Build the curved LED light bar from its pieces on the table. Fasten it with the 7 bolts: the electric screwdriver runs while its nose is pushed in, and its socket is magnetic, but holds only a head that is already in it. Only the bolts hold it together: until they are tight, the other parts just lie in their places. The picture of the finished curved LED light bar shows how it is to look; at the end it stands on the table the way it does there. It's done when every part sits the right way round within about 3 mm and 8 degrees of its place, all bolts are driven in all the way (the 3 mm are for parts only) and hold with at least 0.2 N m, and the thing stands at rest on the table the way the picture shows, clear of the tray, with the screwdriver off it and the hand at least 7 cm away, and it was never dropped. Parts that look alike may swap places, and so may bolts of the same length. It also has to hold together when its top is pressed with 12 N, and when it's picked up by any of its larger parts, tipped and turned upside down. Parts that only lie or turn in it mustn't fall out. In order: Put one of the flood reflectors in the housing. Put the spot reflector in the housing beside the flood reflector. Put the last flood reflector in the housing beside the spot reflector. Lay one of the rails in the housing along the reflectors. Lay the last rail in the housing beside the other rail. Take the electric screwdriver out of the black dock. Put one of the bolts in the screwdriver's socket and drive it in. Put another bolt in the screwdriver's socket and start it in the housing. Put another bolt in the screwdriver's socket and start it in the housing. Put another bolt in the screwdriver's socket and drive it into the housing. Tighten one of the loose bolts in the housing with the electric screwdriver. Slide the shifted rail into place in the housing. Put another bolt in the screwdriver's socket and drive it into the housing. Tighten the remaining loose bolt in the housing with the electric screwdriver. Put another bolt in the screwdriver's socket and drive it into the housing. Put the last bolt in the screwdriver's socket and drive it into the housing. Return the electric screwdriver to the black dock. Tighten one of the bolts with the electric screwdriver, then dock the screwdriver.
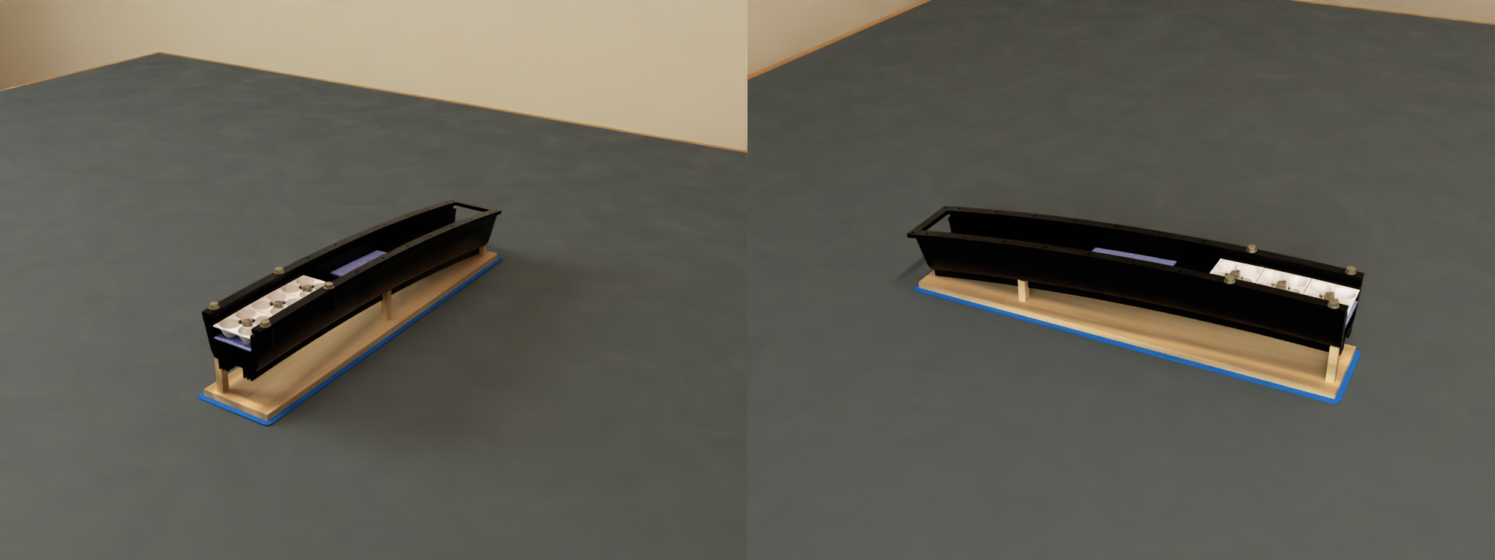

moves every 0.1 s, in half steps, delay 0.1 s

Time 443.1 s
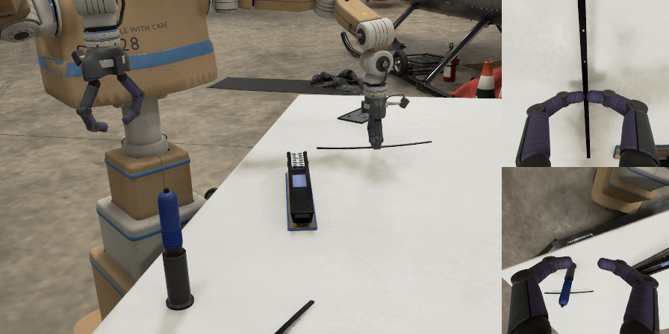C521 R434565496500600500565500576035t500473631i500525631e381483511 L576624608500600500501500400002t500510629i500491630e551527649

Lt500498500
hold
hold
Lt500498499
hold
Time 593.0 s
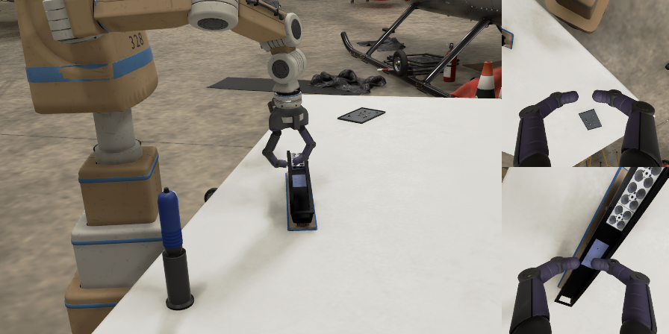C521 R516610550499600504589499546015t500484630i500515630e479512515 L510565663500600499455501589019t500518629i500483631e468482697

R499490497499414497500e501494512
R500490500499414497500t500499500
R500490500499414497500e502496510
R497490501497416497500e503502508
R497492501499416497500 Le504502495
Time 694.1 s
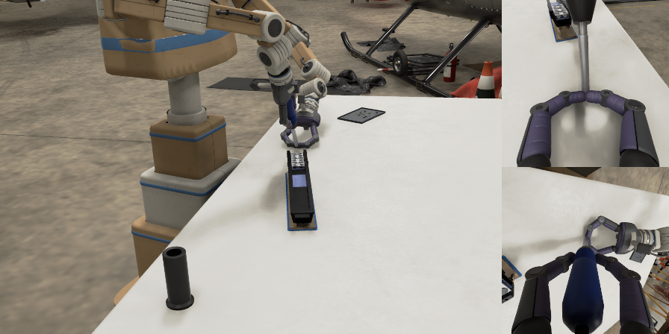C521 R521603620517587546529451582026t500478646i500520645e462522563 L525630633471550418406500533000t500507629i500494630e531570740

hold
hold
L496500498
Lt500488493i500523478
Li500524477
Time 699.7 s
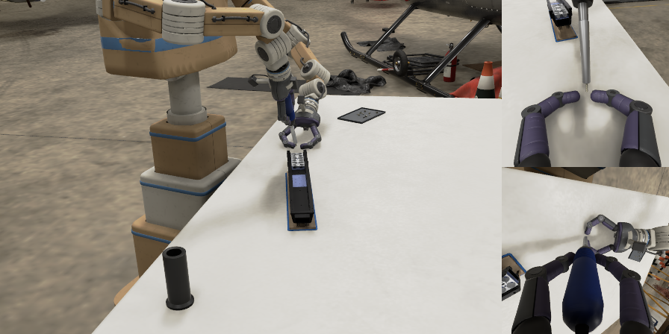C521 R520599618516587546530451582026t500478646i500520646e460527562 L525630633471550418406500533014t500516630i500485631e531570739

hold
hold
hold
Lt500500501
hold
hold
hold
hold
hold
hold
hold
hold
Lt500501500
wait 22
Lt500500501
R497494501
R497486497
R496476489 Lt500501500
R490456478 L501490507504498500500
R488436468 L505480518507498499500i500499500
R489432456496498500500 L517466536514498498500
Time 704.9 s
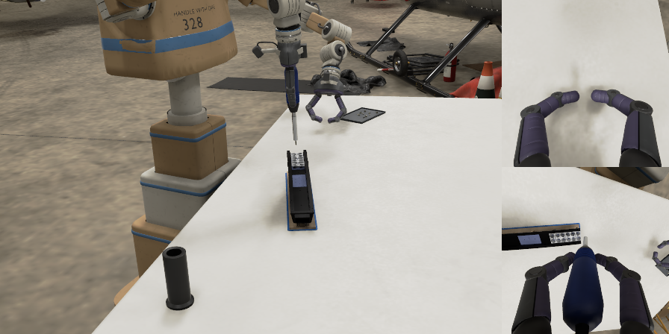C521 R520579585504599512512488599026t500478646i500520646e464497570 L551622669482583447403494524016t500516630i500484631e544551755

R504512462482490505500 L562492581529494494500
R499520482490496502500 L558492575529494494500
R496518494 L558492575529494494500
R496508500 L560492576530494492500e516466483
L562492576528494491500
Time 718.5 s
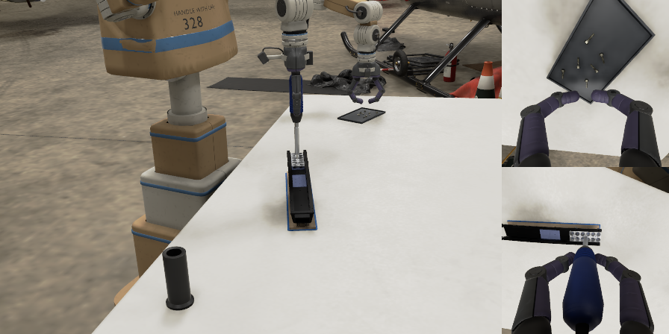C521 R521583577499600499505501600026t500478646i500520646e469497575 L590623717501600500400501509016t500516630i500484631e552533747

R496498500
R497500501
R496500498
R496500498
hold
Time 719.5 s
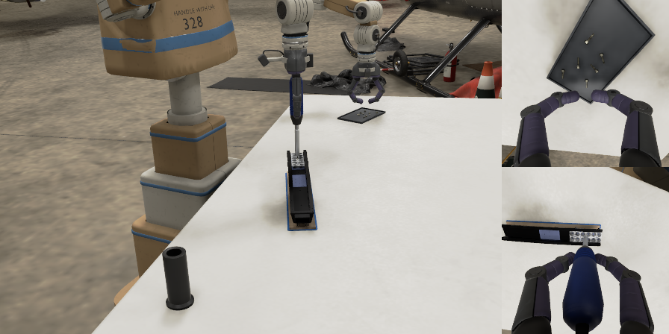C521 R522585577499600499505501600026t500478646i500520646e469498575 L590623717501600500400501509016t500516630i500484631e552533747

R496498500
R496500500
hold
R496498498
R496498498
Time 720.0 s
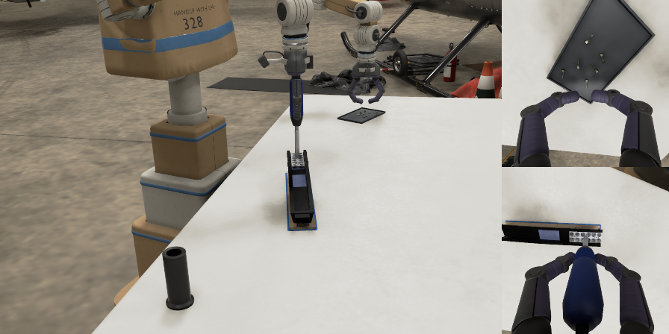C521 R522585577499600499505501600026t500478646i500520646e469499575 L590623717501600500400501509016t500516630i500484631e552533747

R496500500
hold
R496498500
R496500500
hold
R496496500
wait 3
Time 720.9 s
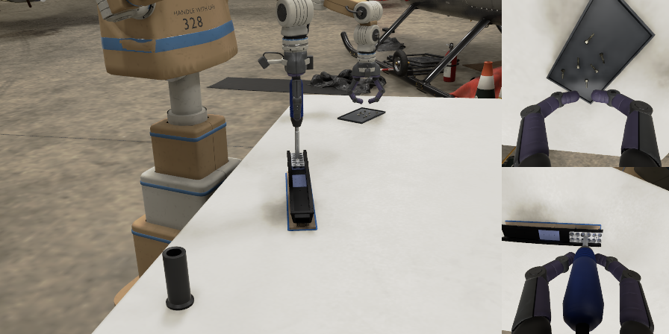C521 R522586577499600499505501600026t500478646i500520646e469499575 L590623717501600500400501509016t500516630i500484631e552533747

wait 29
Rt500517494i500477491
R496500500t500525489i500466483
R496506500t500528487i500463479
R496508500t500528487i500462479
R496508500
R496508500
R496510500
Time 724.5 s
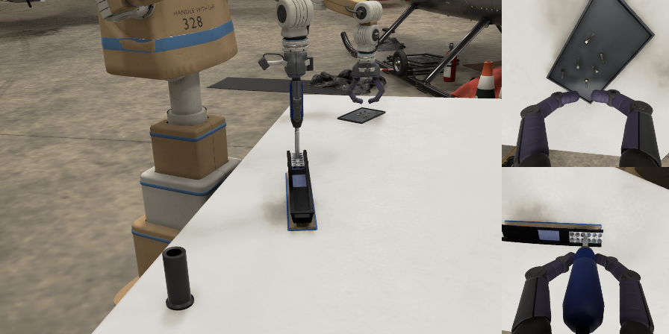C521 R522587577500600498505502600025t500478645i500520645e469500575 L590623717501600500400501509016t500516630i500484631e552533747

hold
R496508500
R496510500
hold
R496510500
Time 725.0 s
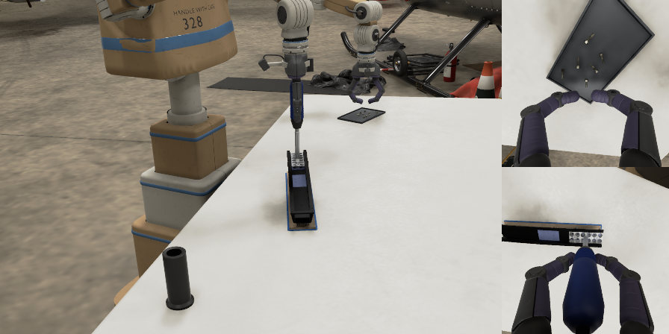C521 R522587577500600498505502600025t500478645i500520645e470500575 L590623717501600500400501509016t500516630i500484631e552533747

R496512500
hold
hold
hold
hold
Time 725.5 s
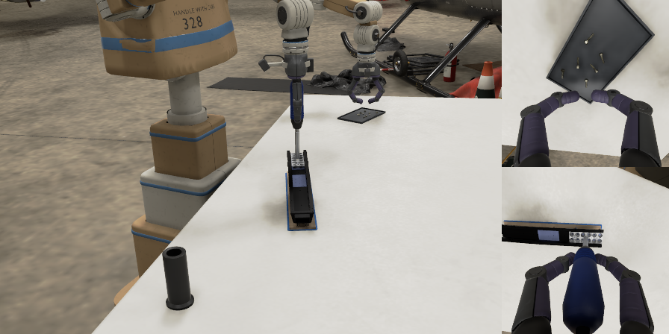C521 R522588577500600498505502600025t500478645i500520645e470500575 L590623717501600500400501509016t500516630i500484631e552533747

hold
R494512499
hold
hold
hold
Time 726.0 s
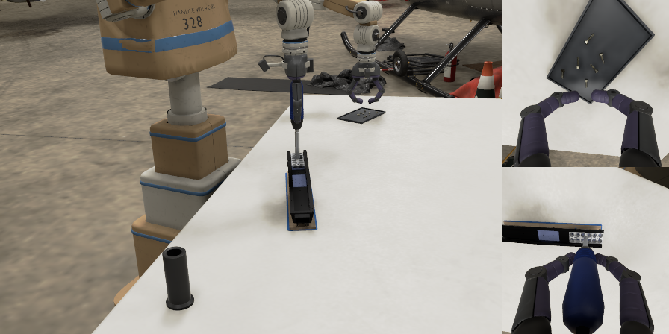C521 R522588577500600498505502600025t500478645i500520645e470500575 L590623717501600500400501509016t500516630i500484631e552533747

hold
hold
R496512500
hold
hold
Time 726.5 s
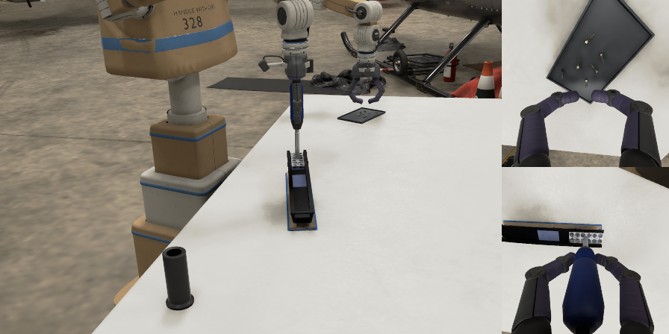C521 R522588577500600498505502600025t500478645i500520645e470500575 L590623717501600500400501509016t500516630i500484631e552533747

hold
hold
hold
hold
hold
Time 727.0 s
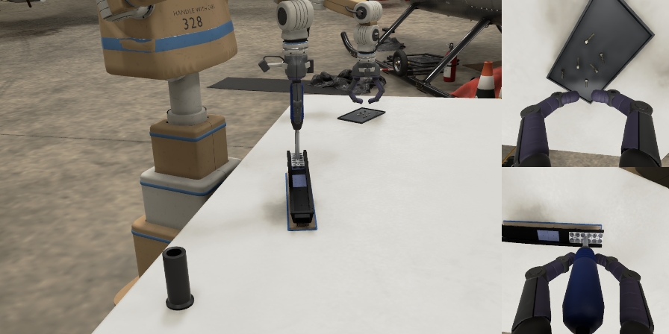C521 R522588577500600498505502600025t500478645i500520645e470500575 L590623717501600500400501509016t500516630i500484631e552533747

R496512500
hold
hold
hold
hold
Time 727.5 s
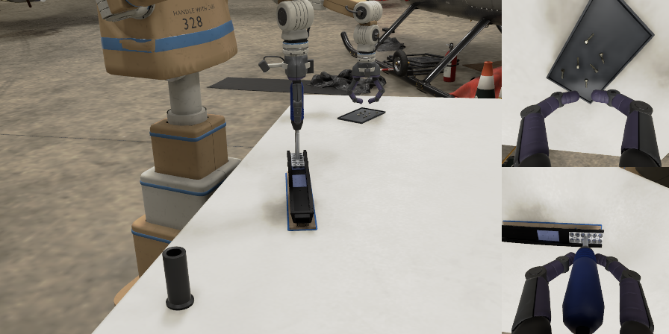C521 R522588577500600498505502600025t500478645i500520645e470501575 L590623717501600500400501509016t500516630i500484631e552533747

hold
hold
hold
hold
R496512500
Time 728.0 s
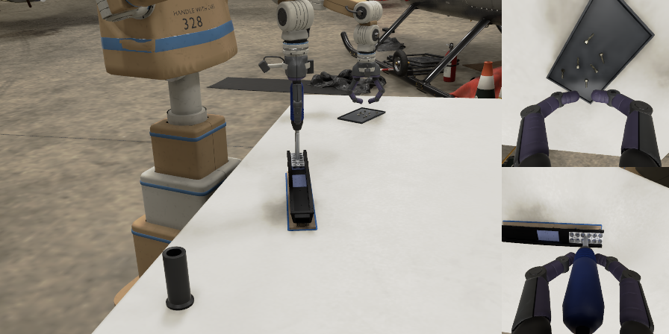C521 R522588577499600498505502600025t500478645i500520645e470501575 L590623717501600500400501509016t500516630i500484631e552533747

hold
hold
hold
hold
hold
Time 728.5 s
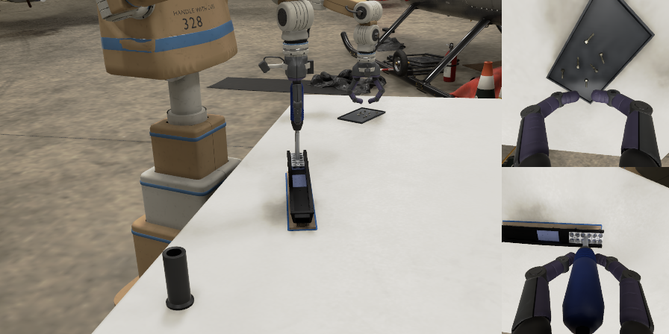C521 R522589577499600498505502600025t500479645i500520645e470501575 L590623717501600500400501509016t500516630i500484631e552533747

hold
hold
hold
Re504572486
Re504572486
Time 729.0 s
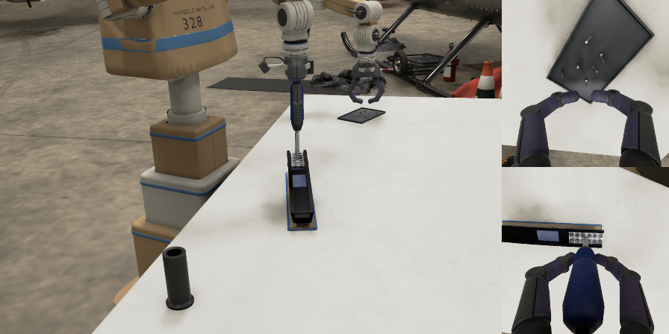C521 R522589577499600498505502600025t500479645i500520645e470501575 L590623717501600500400501509016t500516630i500484631e552533747

Re504572486
hold
hold
hold
R496510500
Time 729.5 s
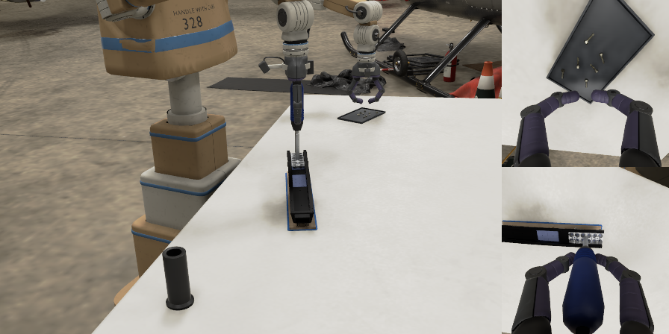C521 R522589577499600498505502600025t500478645i500520645e470501575 L590623717501600500400501509016t500516630i500484631e552533747

R496512500
hold
hold
R496510500
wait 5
Re503528493
Re503528493
Re503528493
Re503528493
Re503528493
Re503528493
Re503528493
Re503528493
Re503528493
Re503528493
Re503528493
Re503528493
Re503528493
Re503528493
Re503528493
Re503528493
Re503528493
Re503528493
Re503528493
Re503528493
Re503528493
Re503528493
Re503528493
Re503528493
Re503528493
Re503528493
Re503528493
Re503528493
Re503528493
Re503528493
Re503528493
Re503528493
Re503528493
Re503528493
Re503528493
Re503528493
Re503528493
Re503528493
Re503528493
Re503528493
Re503528493
Re503528493
Re503528493
Re503528493
Re503528493
Re503528493
Re503528493
Re503528493
Re503528493
Re503528493
Re503528493
Re503528493
Re503528493
Re503528493
Re503528493
Re503528493
Re503528493
Re503528493
Re503528493
Re503528493
Re503528493
Re503528493
Re503528493
Re503528493
Re503528493
Re503528493
Re503528493
Re503528493
Re503528493
Re503528493
Re503528493
Re503528493
Re503528493
Re503528493
Re503528493
Re503528493
Re503528493
Re503528493
Re503528493
Ri500461479e503528493
Re503528493
Re503528493
Re503528493
Re503528493
Re503528493
Re503528493
Re502528495
hold
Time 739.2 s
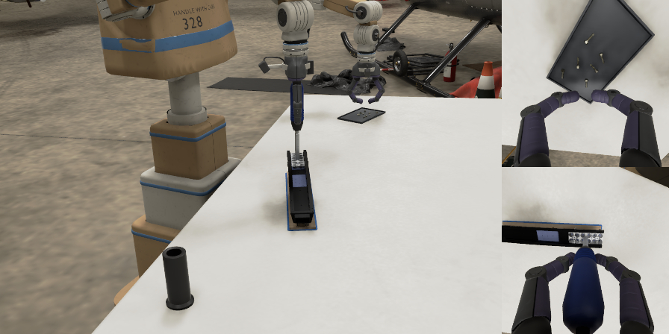C521 R522589577499600498505502600025t500478645i500520645e470501575 L590623717501600500400501509016t500516630i500484631e552533747

hold
Rt500528487i500462480
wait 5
Rt500523490i500468485 L496504498500502500500t500498499i500502499
Rt500518494i500475490 L496518498500506500500t500496498i500506497
Rt500515495i500479492 L496528498500508500500t500495498i500507497
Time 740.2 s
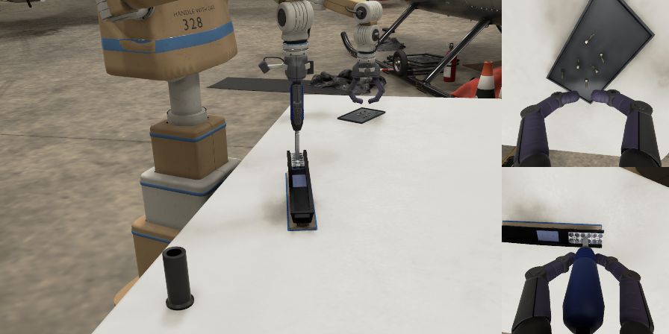C521 R522589577500600498505502600025t500478645i500520645e470503574 L590624717501600500400501510015t500516630i500484631e552533747

Rt500513496i500482494 L498528499500506500500t500501501i500499501
Rt500511496i500484495 L497518501i500497502
Rt500510497i500486496 L496506498
hold
Ri500487496
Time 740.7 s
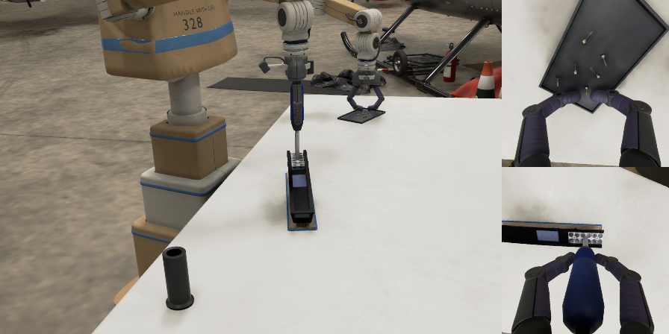C521 R522589577499600498505502600027t500478645i500521645e470503574 L590630717500600500401500514012t500515630i500486630e551536744

Rt500514496i500481494 L497496501
Rt500516495i500478492
Rt500517494i500477491
R494506499
R494502499e502496501
R496494500
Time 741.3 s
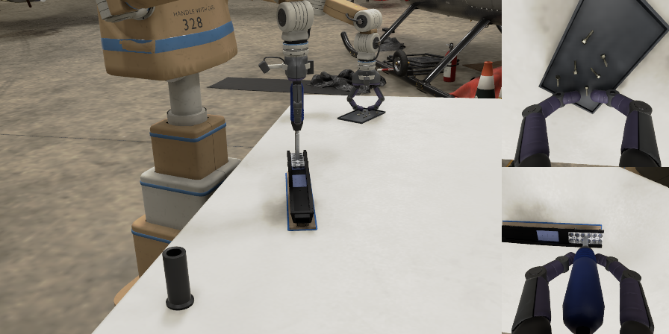C521 R522589577499600498505502600026t500478645i500521645e470503574 L590630717500600500401500514013t500515630i500486630e551536745

R496486500
R495482502
R495466502
R495446502e496462514
R496436500
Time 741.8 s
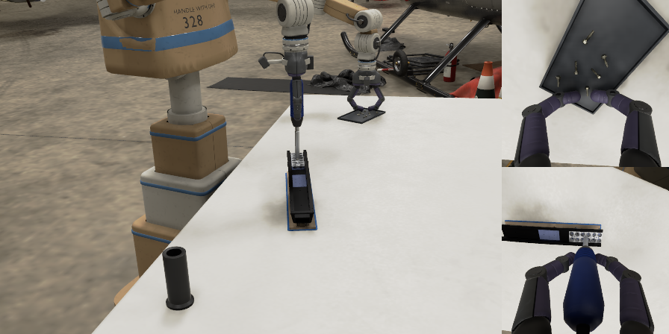C521 R522585577500600499505501600026t500478646i500521646e469500574 L591630717500600500401500514013t500515630i500486630e551536744

R496436498
R496444498e499466522
R496460498
R496476498
hold
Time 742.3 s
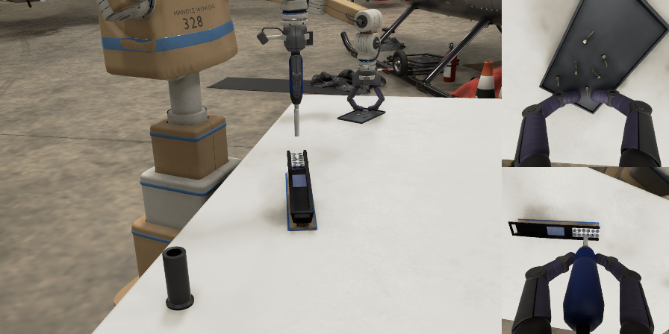C521 R522571577500600499505501600026t500478646i500521646e467489578 L591630717500600500401500514013t500515630i500486630e551536745

hold
hold
hold
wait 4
L492498499501502498500
L489502500
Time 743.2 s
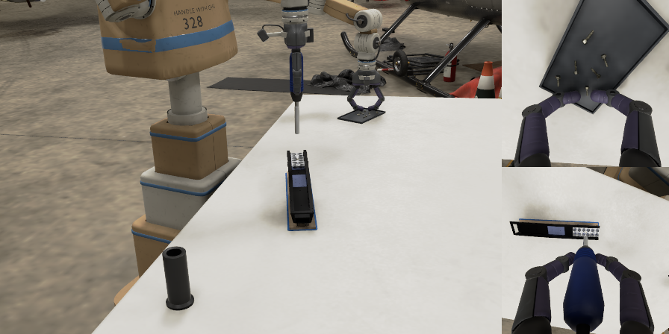C521 R522570577500600499505501600026t500478646i500521646e468489578 L591630717500600500401500514013t500515630i500486630e551536745

L489502500
L494500499498500499500
hold
hold
hold
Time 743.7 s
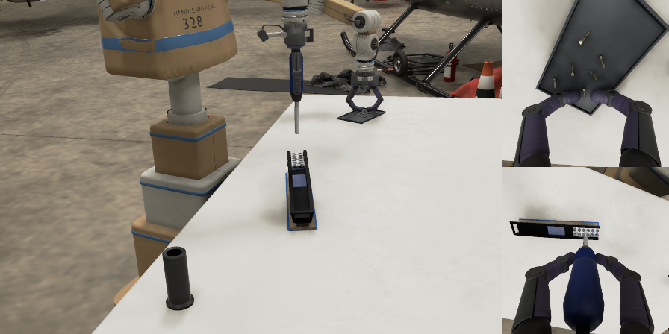C521 R522570577500600499505501600026t500478646i500521646e468489578 L590631717501600499401501514012t500515630i500486630e551536746

hold
hold
Li500499501
Lt500501501e497516488
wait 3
Lt500499500i500502499
Lt500497499i500505498
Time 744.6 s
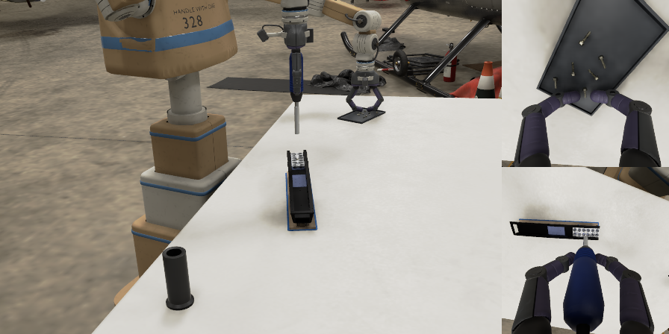C521 R522570577499600499505501600026t500478646i500521646e468489578 L590631717501600499401501514013t500515630i500485631e550538746

L496500500502500501500
Lt500497499i500504498
Li500503499
L496496500t500498500
Lt500498500i500502500
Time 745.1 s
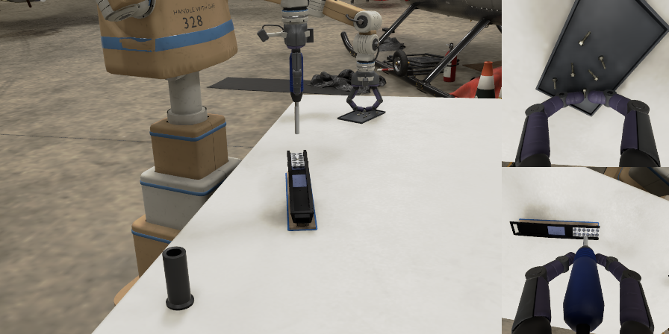C521 R522570577500600499505501600026t500478646i500521646e468489578 L590631717500600500401500514003t500511628i500491628e550538745

Li500502500
Lt500498500i500502500
Li500502500
Lt500498500i500502500
hold
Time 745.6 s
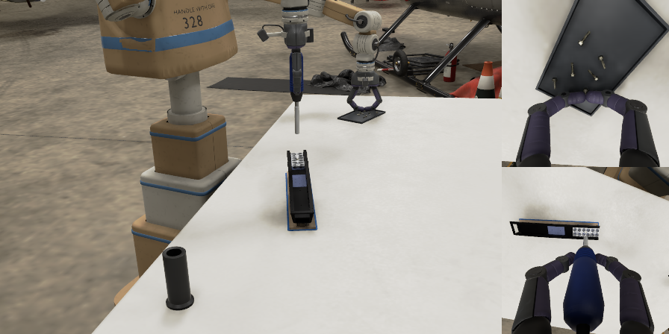C521 R522570577500600499505501600026t500478646i500521646e468489578 L590631717501600500401501514000t500509629i500493628e550538745

Lt500498500i500502500
hold
Lt500499500i500501500
Lt500501500i500499500
Lt500500501i500501500
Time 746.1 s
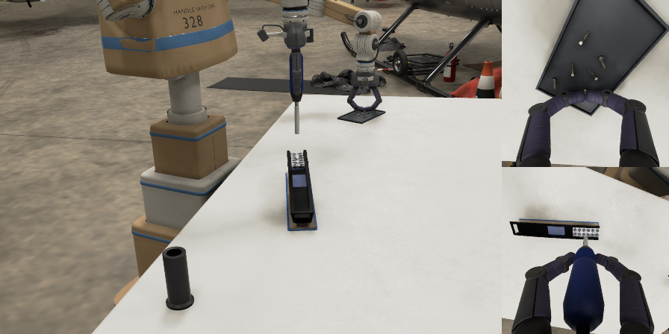C521 R522570577500600499505501600026t500478646i500521646e468489578 L590631717501600500401501514000t500508629i500493629e550538745

L497498501t500498499i500504498
hold
L496500500
Li500503499
L496498500
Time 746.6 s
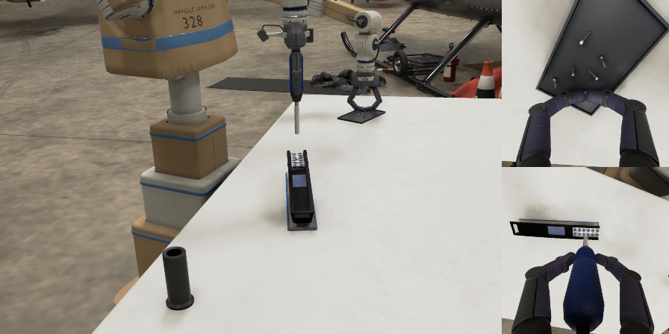C521 R522570577500600499505501600026t500478646i500521646e468489578 L590631717501600500401501514000t500508629i500494629e550538745

hold
hold
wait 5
Le494520493
hold
Li500504498
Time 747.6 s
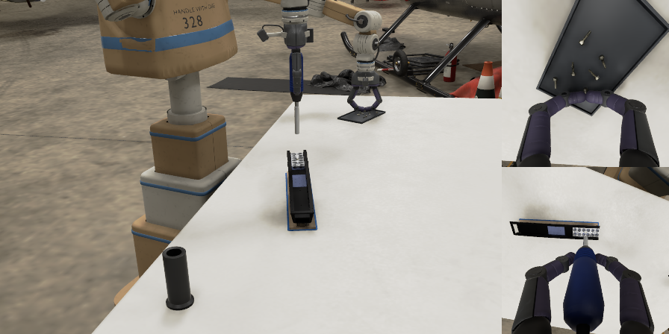C521 R522570577500600499505501600026t500478646i500521646e468489578 L590631717501600500401501515000t500508629i500494629e550539745

L495498502500500500500
hold
Lt500496498i500507496
Rt500516494 Lt500491494i500515490
L496498500t500489494i500516489
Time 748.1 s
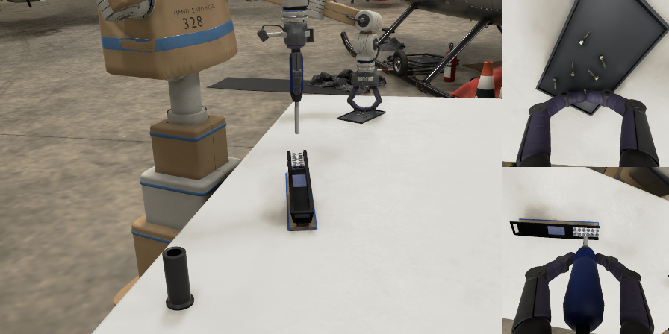C521 R522570577500600499505501600026t500478646i500521646e468489578 L590631717500600500401500514000t500508629i500494629e550541745

L496496500t500489493i500517489
L496492500i500517488
L496488500t500489493i500518487
L496482500t500489492i500519486
L496478500t500488492
